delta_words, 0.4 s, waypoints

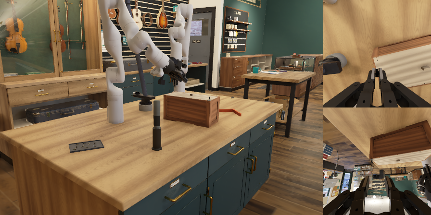R 104 174 1319, 66 59 47, -58 0 82, 36. L 92 238 1650, 0 100 0, 68 0 -73, 8. Camera 464, 0 24 97, 100 -1 0

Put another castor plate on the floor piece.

L right 3 down 6 away 5 close 8
